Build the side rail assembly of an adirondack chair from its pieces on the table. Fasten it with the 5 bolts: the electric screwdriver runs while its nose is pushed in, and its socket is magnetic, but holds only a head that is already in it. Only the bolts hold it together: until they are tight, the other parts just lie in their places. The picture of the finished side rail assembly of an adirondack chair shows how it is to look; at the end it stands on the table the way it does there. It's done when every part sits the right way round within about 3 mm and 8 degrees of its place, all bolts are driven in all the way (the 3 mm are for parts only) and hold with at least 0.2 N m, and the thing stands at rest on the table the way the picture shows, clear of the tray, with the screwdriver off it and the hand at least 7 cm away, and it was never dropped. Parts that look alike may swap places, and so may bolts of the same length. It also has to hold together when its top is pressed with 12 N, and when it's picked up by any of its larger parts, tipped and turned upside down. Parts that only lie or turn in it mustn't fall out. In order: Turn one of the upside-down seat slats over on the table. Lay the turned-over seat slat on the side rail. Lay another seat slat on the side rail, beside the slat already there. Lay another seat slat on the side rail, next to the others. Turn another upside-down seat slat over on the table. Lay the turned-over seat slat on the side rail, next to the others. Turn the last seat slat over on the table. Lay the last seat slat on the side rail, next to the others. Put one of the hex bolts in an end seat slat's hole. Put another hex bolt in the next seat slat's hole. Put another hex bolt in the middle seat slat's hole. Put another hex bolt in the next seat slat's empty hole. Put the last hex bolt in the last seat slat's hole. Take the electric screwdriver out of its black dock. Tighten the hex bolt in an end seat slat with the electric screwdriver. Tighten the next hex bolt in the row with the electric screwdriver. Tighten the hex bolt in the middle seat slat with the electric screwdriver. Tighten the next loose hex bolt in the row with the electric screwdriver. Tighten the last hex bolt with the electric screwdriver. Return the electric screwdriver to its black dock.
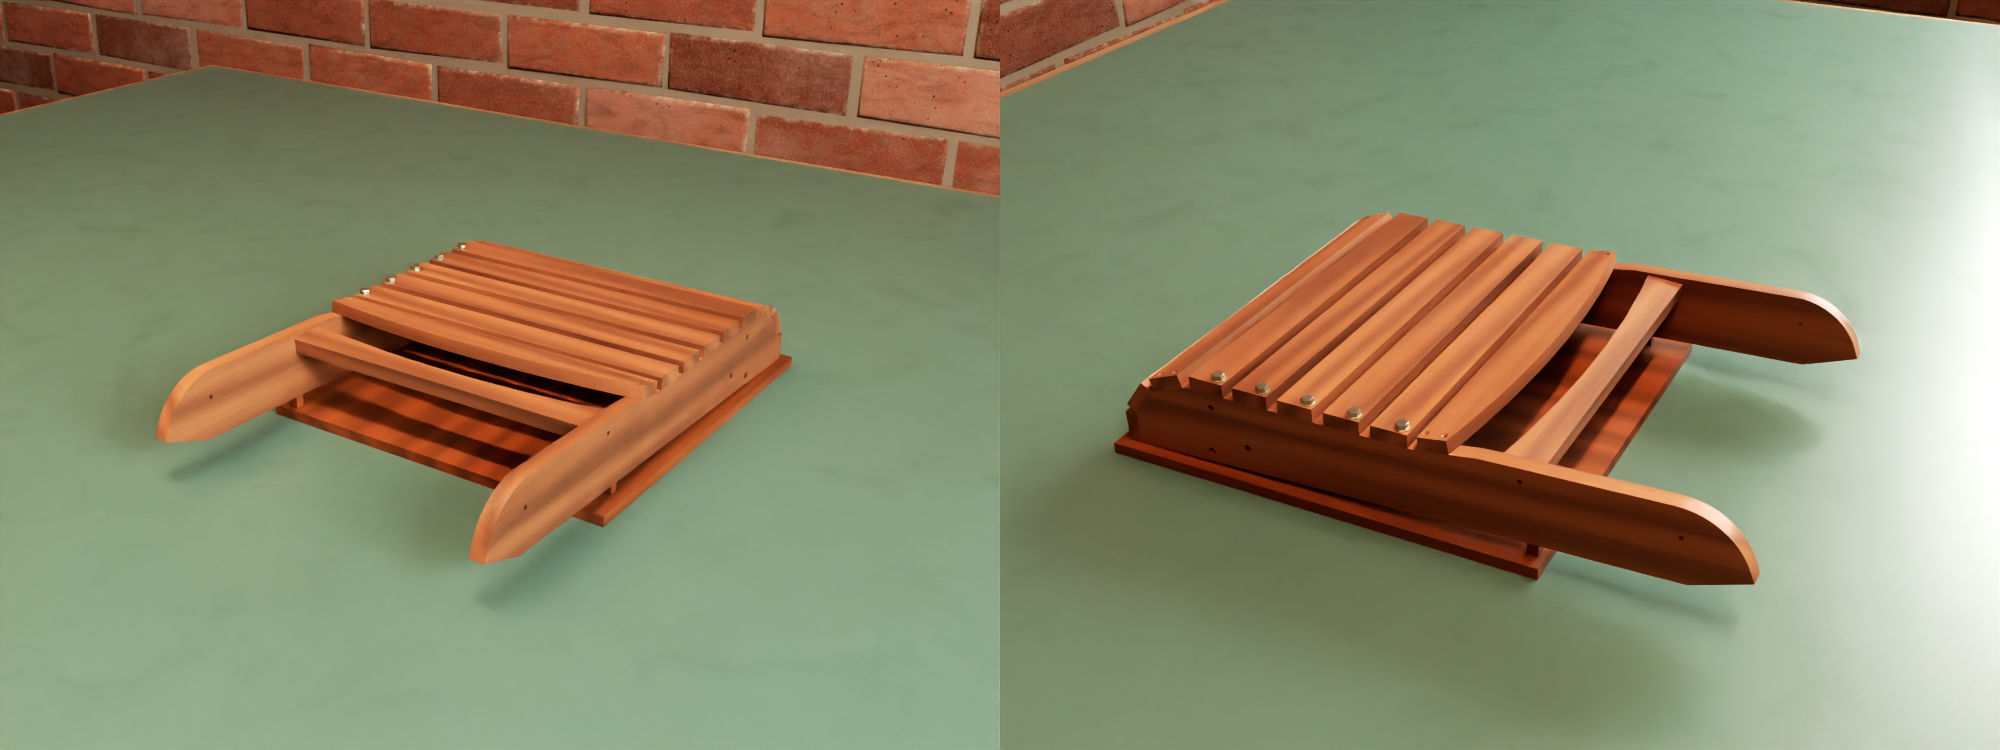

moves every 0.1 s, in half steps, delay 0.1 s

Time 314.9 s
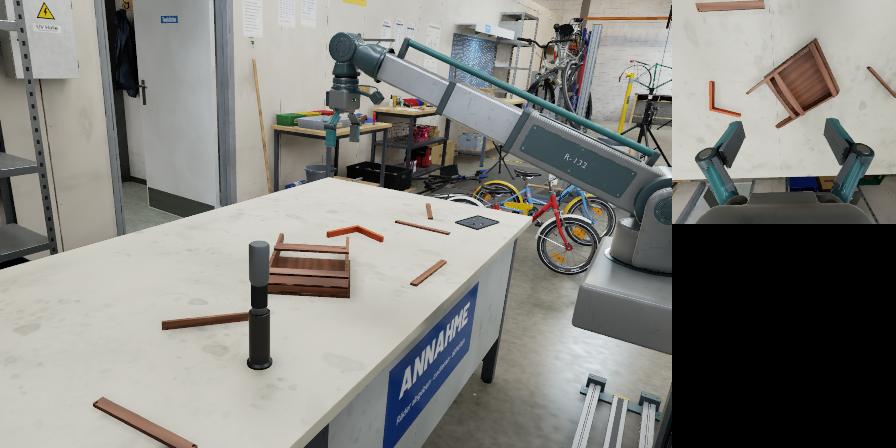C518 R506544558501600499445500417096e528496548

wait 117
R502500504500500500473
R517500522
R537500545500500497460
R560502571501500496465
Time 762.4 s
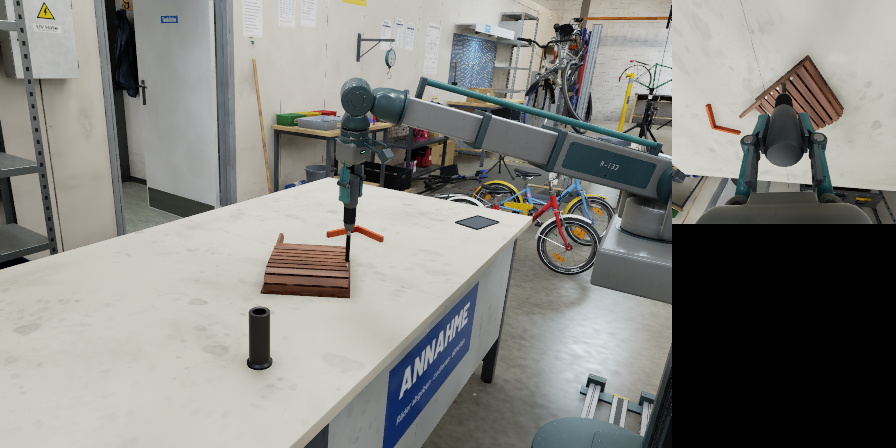C518 R512568533501599513436511424036e537518526

R500498542476500500500
R500500534480500501500
R500502524486500500500
R501502513493508500500
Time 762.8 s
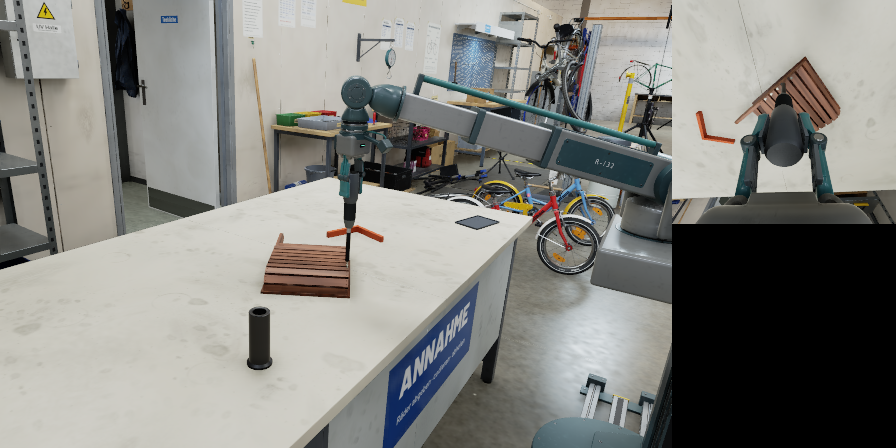C518 R512568539501600501436501423036e537517537

R499502504496520499500
R502502501497532500500
R503502500499540502500
R502502501500542500500
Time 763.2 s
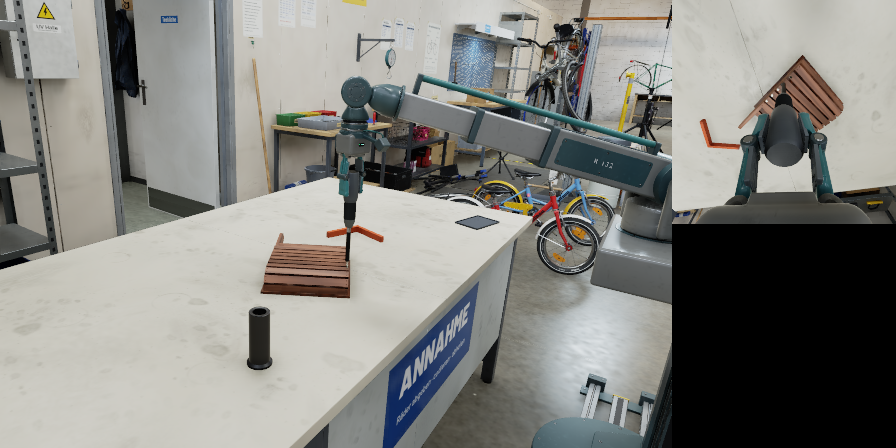C518 R512568540500600499425500433036e537517539

R502502501500540500500
R499502502498534499500
R497502500498524499500
R497502498500516500500
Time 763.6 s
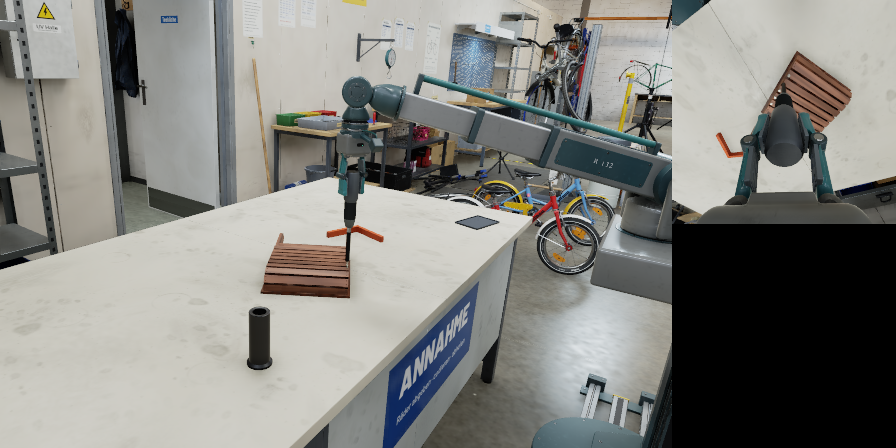C518 R512568540500600499414500450036e537517539

R500502497500508500500
hold
hold
R500504500
hold
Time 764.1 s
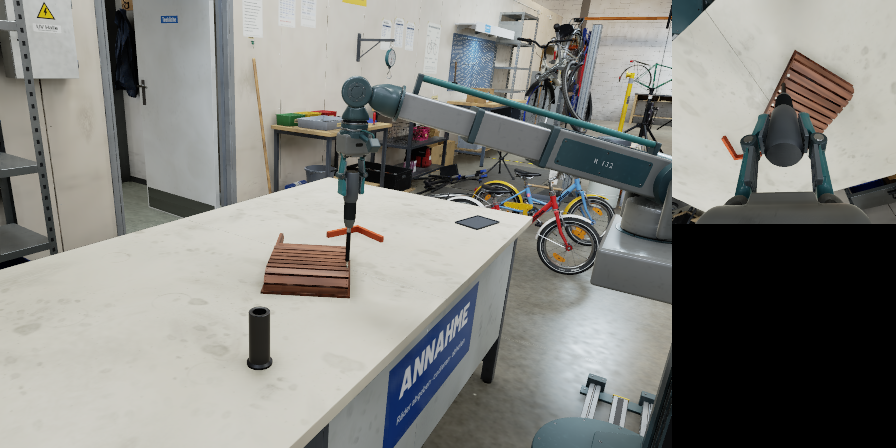C518 R512568540500600499412500453036e537517539

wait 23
R498502499500496500500
R500502500500484500500
R500500500500472500500
R500500500500462500500
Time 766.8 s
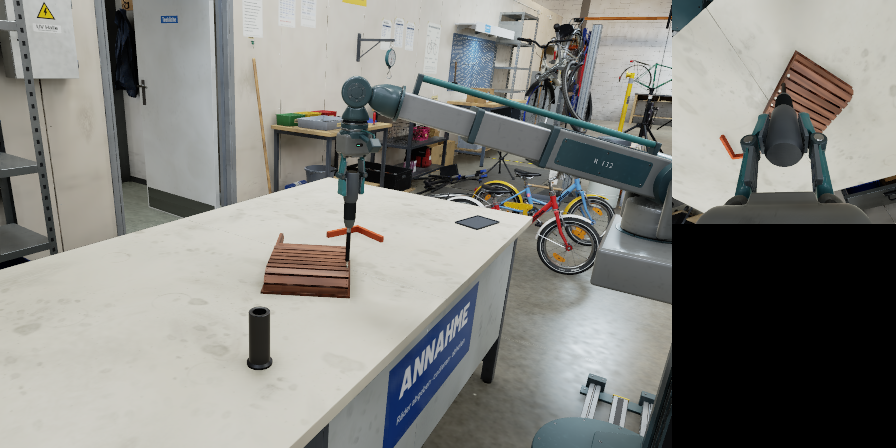C518 R512568540500600499415500447036e537517539

R500502500500456500500
R498502499500454500500
R498502499500458500500
R500502497500470500500
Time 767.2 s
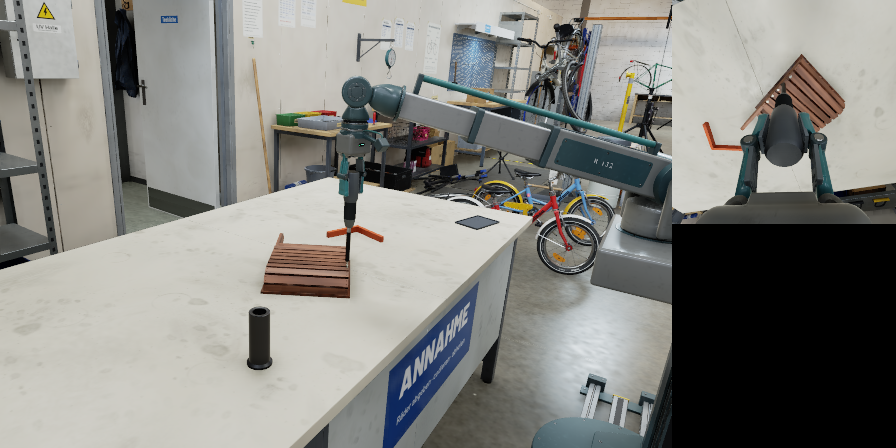C518 R512568540501600499431500428036e537517539

R500502497500488500500
R501502498500512500500
R502502501498530499500
R500502503497542500500
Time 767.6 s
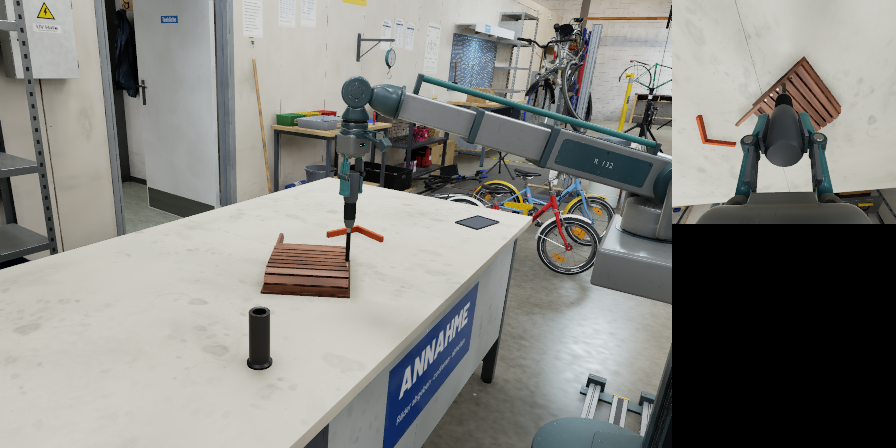C518 R512568540501600499430500428036e537517538

R499500504499544502500
R499498502500544500500
R498498499500538500500
R498498499500526500500
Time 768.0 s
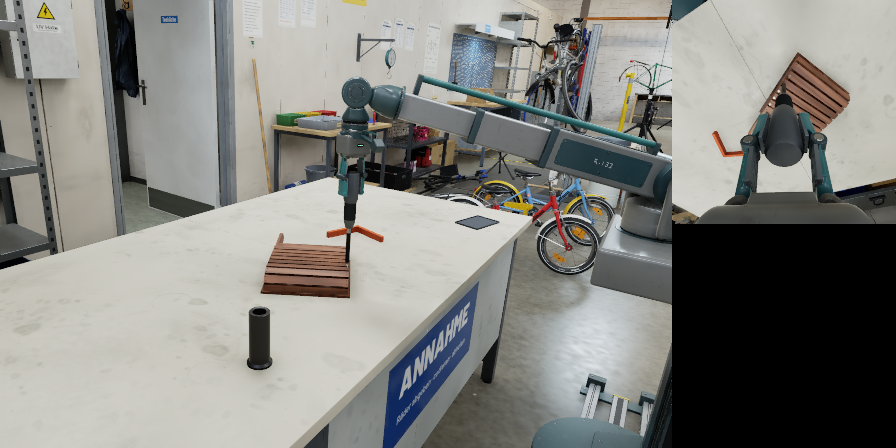C518 R512568540501600498415500448036e537517539

R501498498
hold
hold
R500498500
